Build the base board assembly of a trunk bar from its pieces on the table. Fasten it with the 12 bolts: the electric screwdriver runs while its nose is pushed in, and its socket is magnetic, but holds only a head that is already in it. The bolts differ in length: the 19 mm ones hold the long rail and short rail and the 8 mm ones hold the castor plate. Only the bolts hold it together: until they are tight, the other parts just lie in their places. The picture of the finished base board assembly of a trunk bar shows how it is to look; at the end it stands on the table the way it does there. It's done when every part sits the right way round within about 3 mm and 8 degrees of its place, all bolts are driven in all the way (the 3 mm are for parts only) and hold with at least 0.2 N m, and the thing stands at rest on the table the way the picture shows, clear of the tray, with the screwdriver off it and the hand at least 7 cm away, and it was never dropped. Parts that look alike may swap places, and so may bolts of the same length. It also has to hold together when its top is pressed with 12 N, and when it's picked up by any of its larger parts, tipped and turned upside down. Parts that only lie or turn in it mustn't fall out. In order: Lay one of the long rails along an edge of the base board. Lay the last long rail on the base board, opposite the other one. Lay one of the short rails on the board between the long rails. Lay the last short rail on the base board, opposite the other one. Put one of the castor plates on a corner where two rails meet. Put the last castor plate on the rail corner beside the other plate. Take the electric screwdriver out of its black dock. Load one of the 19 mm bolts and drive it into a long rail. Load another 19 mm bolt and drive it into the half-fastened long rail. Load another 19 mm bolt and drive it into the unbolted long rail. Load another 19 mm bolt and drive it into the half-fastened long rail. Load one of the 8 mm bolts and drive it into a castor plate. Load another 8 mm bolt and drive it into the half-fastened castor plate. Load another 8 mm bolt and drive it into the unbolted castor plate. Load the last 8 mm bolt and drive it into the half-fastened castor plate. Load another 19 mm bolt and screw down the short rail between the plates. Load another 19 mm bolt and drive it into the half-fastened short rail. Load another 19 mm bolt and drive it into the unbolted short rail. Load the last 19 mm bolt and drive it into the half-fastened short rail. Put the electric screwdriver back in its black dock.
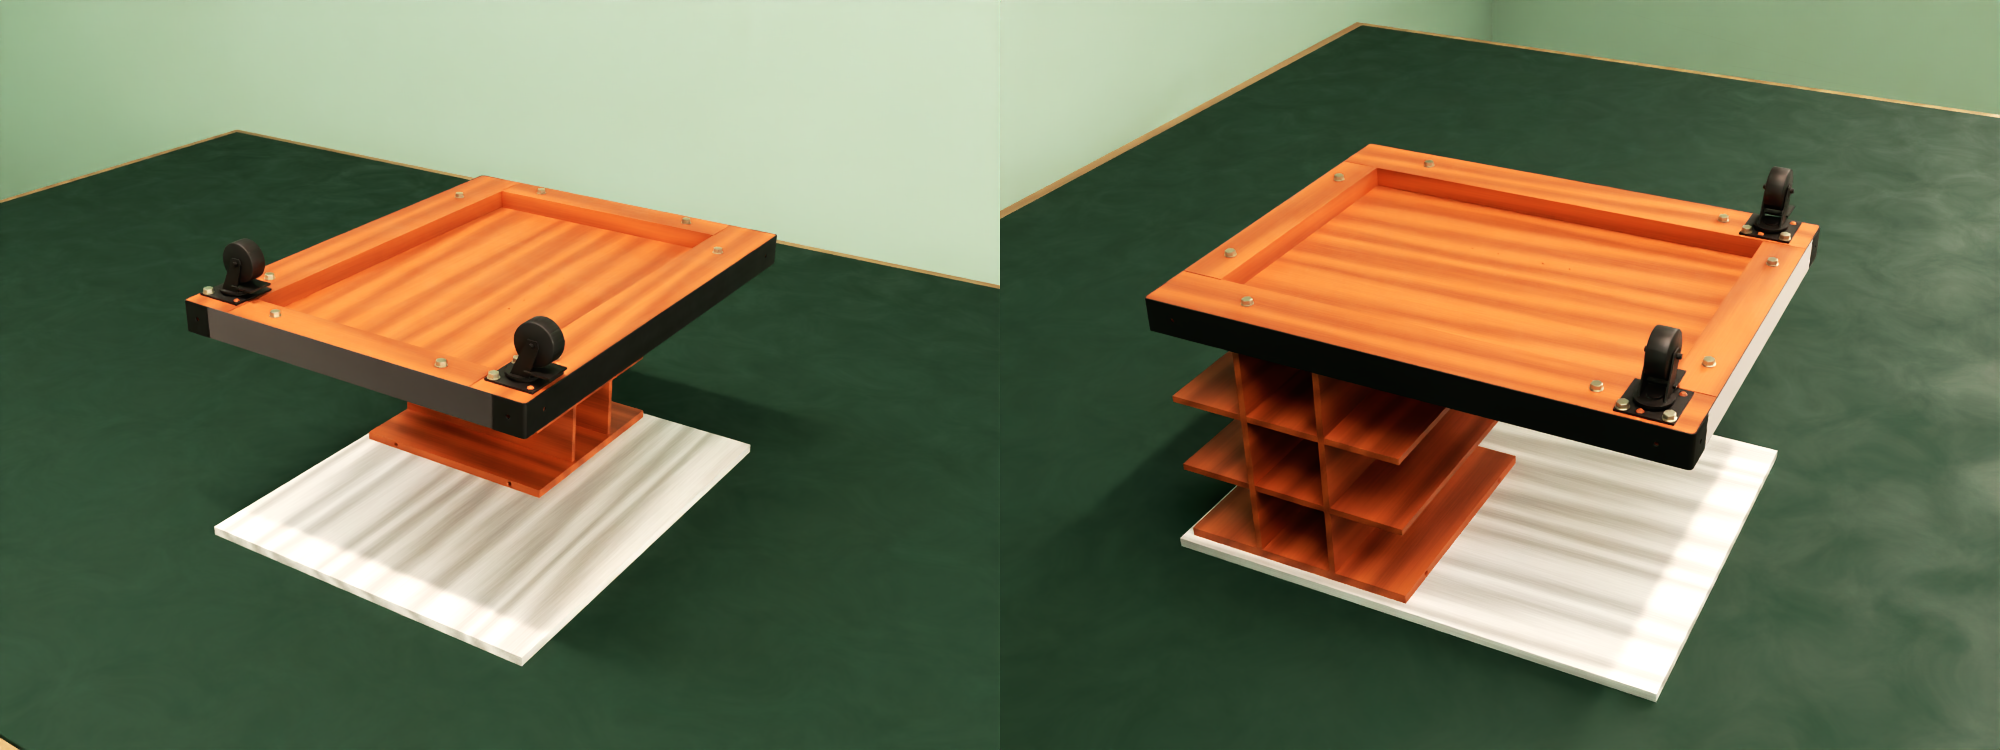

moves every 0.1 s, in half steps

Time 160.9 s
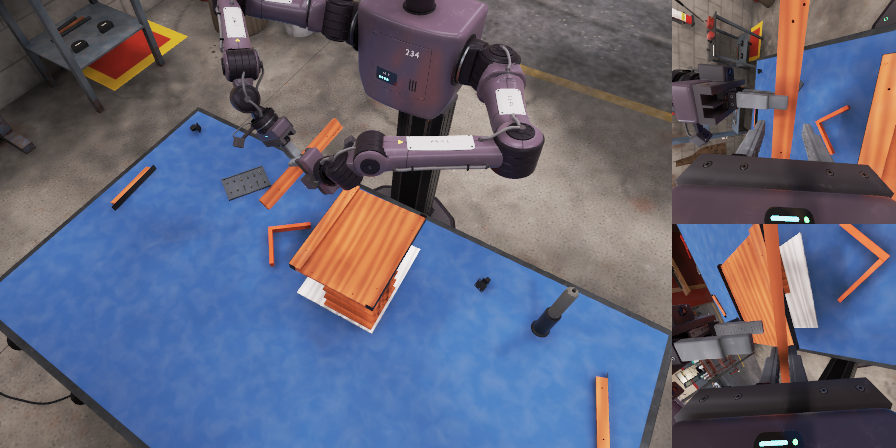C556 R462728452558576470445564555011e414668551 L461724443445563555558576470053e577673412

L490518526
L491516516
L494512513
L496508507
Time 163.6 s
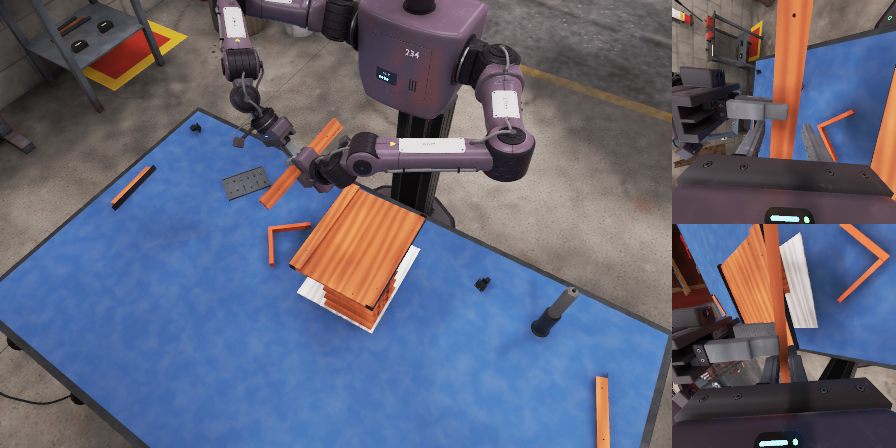C556 R462728452558576470445564555011e414668551 L458728447445563555558576470053e574675412

hold
hold
L502500501500500500460
L502500501500500500490
L504500501500500500490
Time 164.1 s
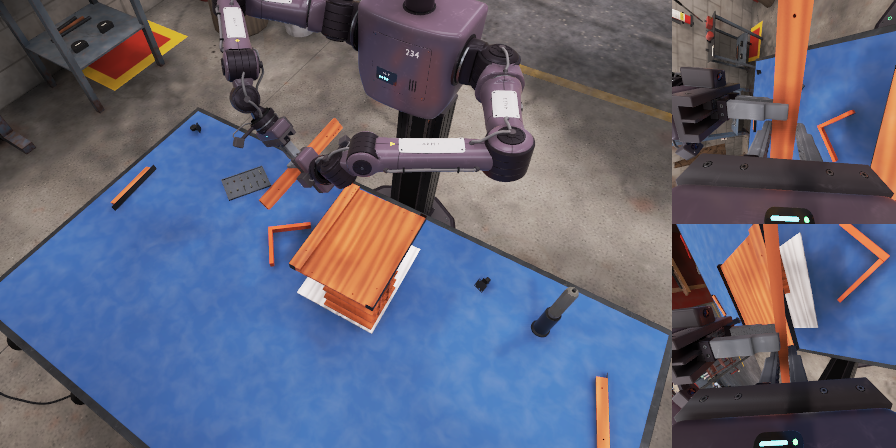C556 R462728452558576470446564555011e414668551 L458728447445563555558576470034e574675412

L504498501500500500490
hold
hold
hold
L502500501
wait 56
R504498501500500500524
hold
hold
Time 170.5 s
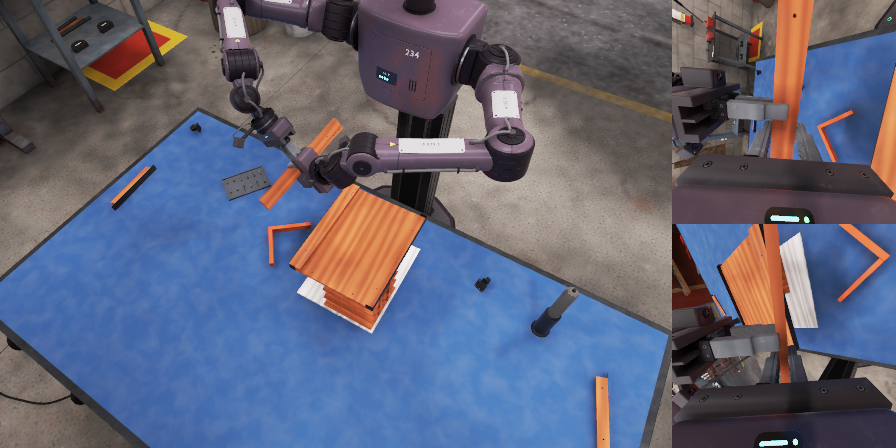C556 R462728452558576470446563555013e414668550 L458728447445563555558576470034e574675412

hold
hold
hold
R501498502
R499494504
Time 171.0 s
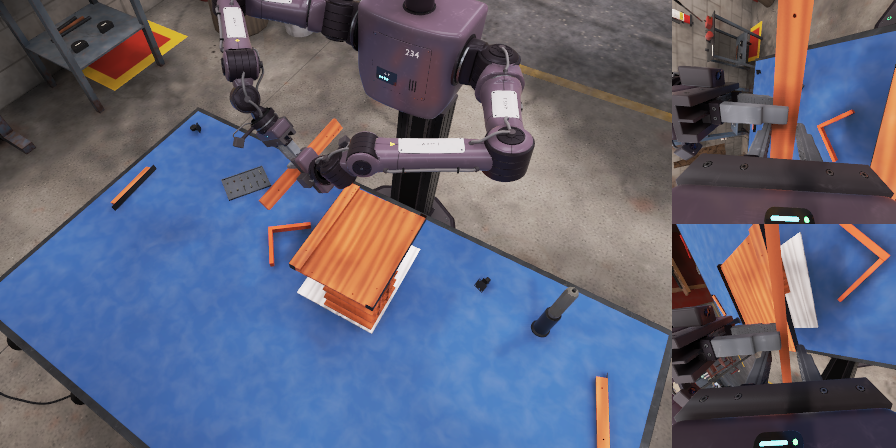C556 R462728452558576470446564555035e414668551 L458728447445564555558576470034e574675412

R494488505
R488480507
R482470511
R476464516
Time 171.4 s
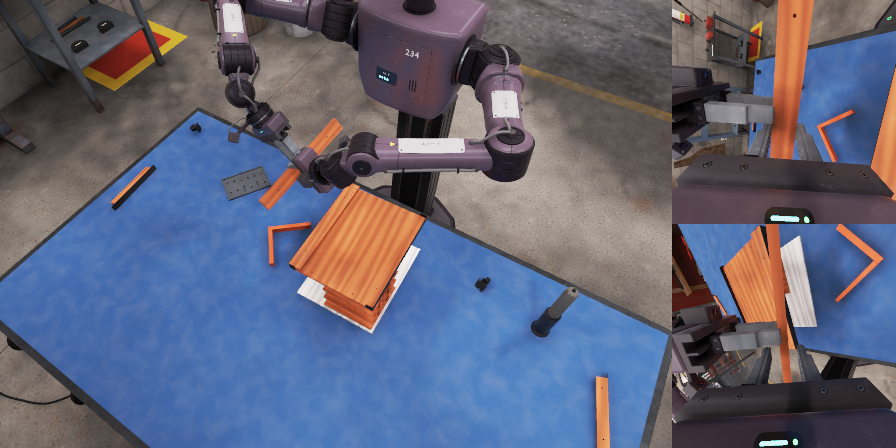C556 R459723454558576470446564555035e415668553 L458728447445564555558576470034e574675412

R474464517
R476464516
R479466515
R486472511 L512498495497500497500
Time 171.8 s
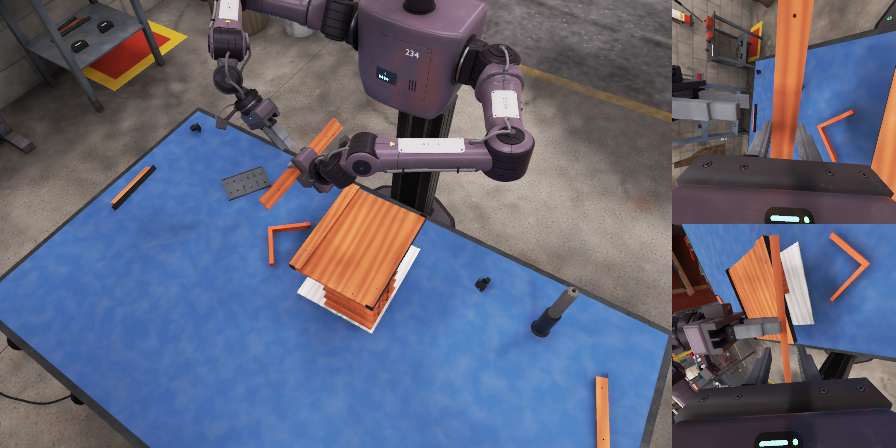C556 R453716457558576470446564555035e415667556 L458728447445564555558576470034e574675412

R494480505 L523496486493500494500
R502488501 L541496468489500488500e513464504
Re500492492 L560496453483498480500
L573496438478498475500
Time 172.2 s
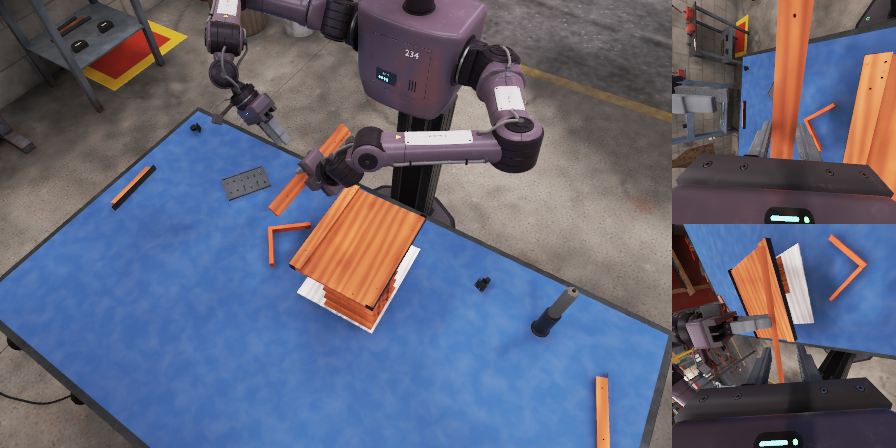C556 R452713458558576470446564555035e416666556 L466728440451573548565567464034e577668412

L579500432475498474500
L581506426475498472500
L581510424473498471500
L581516424473498471500
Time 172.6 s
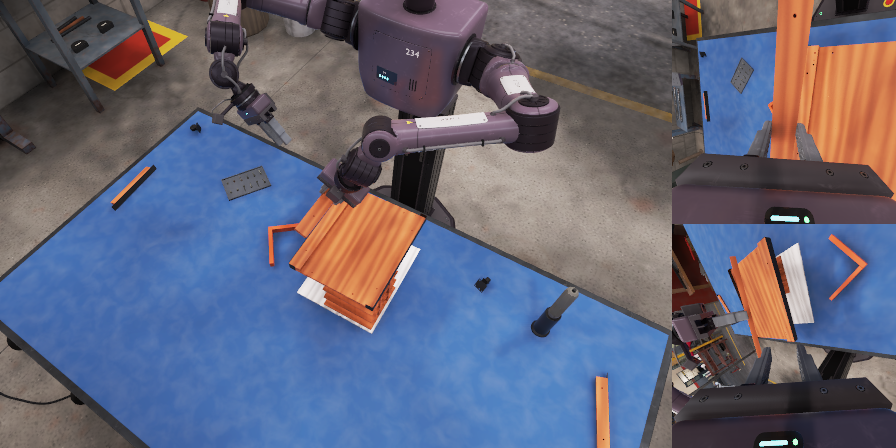C556 R452713458558576470446564555035e416665556 L483729424467589532577545454034e581657415

L583522425473498471500
L583528427475496472500
L580532428475496472500
L575534433476498474500e484482510
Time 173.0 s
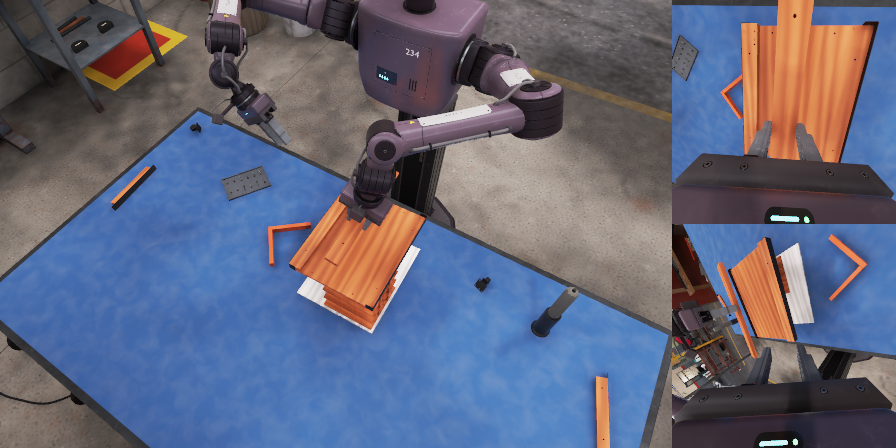C556 R452713458558576470446564555035e416665556 L500735408486598513585519450034e582652417

L565532442478498477500
L551522457482498482500
L533514474489500488500
L517506486
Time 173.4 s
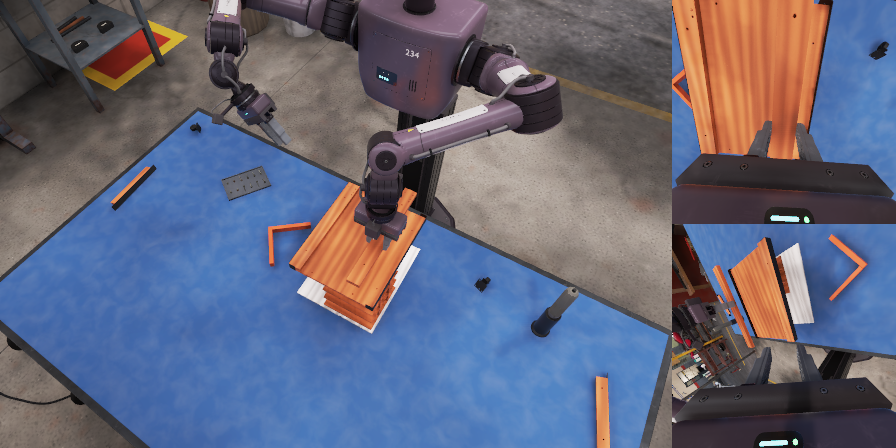C556 R452713458558576470446564555035e416666556 L511740398500600501586501449034e580650418

L507502496
hold
hold
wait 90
L502506501
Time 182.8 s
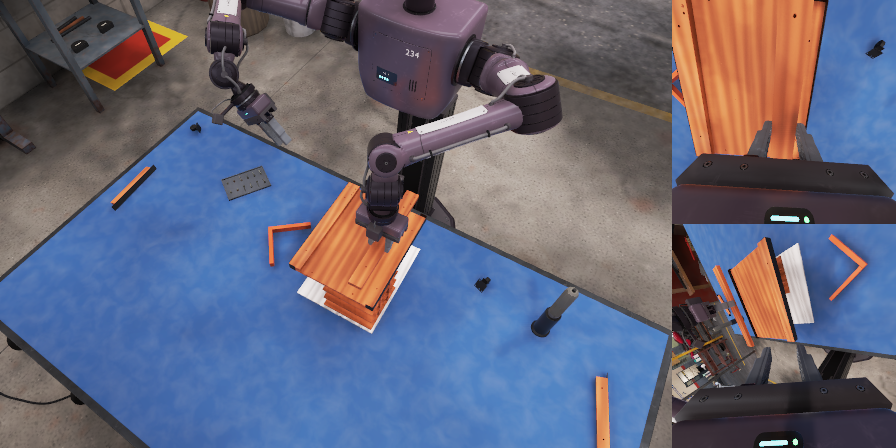C556 R452713458558576470446564555035e416666556 L511741397500600500586500449034e580650418

L502520501
L504538499500502500500
L507552498500504500500
L506548495
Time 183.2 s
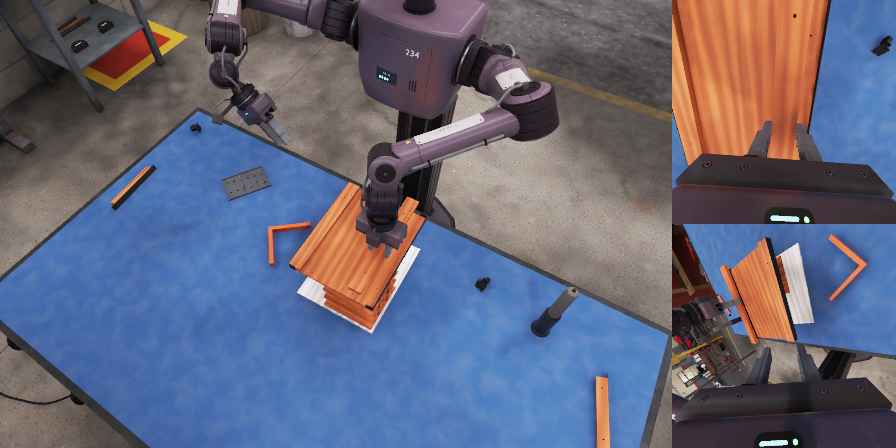C556 R452713458558576470446564555035e416666556 L512749396500600500585500448034e579654417

L505538497500502500500
L504528501
L501520502
L501512502
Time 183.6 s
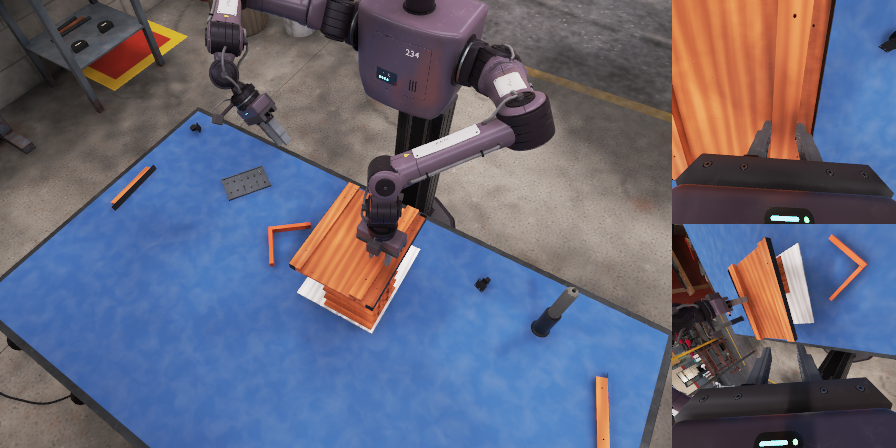C556 R452713458558576470446563555035e416666556 L512756396501600500585500447034e578657415

L502504501
hold
L504500501
hold
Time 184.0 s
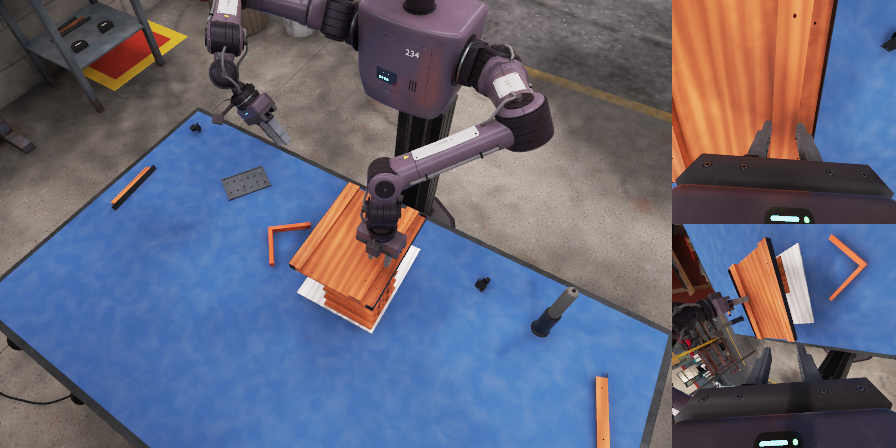C556 R452713458558576470446564555035e416666556 L512756396500600500585500447034e578658415

hold
L501498502
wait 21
L504498499
L509496497
